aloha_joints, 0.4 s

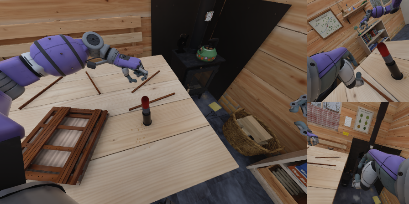R joints 25 60 21 117 101 -56 -9, 469 -271 233, 20 52 -83, 82 37 43, 11, tips 17 28 106, 18 66 108, 6 44 74, -10 40 66. L joints 83 72 -54 97 130 -59 -65, 493 239 176, 10 -34 -94, -28 89 -35, 12, tips 18 -28 107, 18 -66 108, 6 -43 74, -10 -40 66. Torso joints 376. Base. Head 24 51. Camera 172 31 489, 58 25 -78, 40 -92 0
[1.448, 1.259, -0.946, 1.698, 2.268, -1.024, -1.136, 0.12, 0.018, -0.028, 0.107, 0.018, -0.066, 0.108, 0.006, -0.043, 0.074, -0.010, -0.040, 0.066, 0.441, 1.055, 0.363, 2.049, 1.754, -0.983, -0.156, 0.12, 0.017, 0.028, 0.106, 0.018, 0.066, 0.108, 0.006, 0.044, 0.074, -0.010, 0.040, 0.066, 0.376, 0.000, 0.000, 0.000, 0.413, 0.892]

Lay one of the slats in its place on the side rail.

[1.636, 0.925, -1.056, 1.373, 2.089, -1.477, -1.476, 0.12, 0.018, -0.028, 0.107, 0.018, -0.066, 0.108, 0.006, -0.043, 0.074, -0.010, -0.040, 0.067, 0.443, 1.056, 0.364, 2.048, 1.757, -0.984, -0.155, 0.12, 0.017, 0.028, 0.107, 0.018, 0.065, 0.108, 0.006, 0.044, 0.074, -0.010, 0.040, 0.067, 0.375, 0.000, 0.000, 0.000, 0.412, 0.892]
